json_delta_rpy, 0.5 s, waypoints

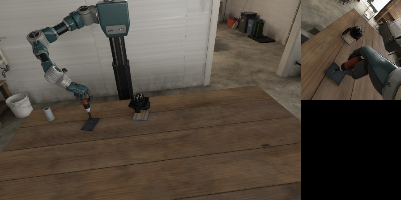R 496 -203 175, -1 2 -100, 3 100 2, 26, tips 14 26 124, 23 67 125, 6 67 125, -10 43 56, -22 42 51. Base. Camera 1442 108 761, -83 7 -56, 12 99 -6

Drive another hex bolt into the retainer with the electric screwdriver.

{"arm": {"position": {"x": -5.1, "y": -2.1, "z": -4.6}, "rotation": {"roll": 0.1, "pitch": -0.4, "yaw": -0.5}, "grip": 0.12, "thumb": {"thumb_x": 3.0, "thumb_y": 30.0, "thumb_z": -11.0}, "index": {"index_x": -1.8, "index_y": -14.8, "index_z": -4.9}, "middle": {"middle_x": -0.4, "middle_y": -15.1, "middle_z": -6.9}, "ring": {"ring_x": -0.5, "ring_y": -0.2, "ring_z": 0.0}, "little": {"little_x": 0.4, "little_y": 0.0, "little_z": 0.2}}}
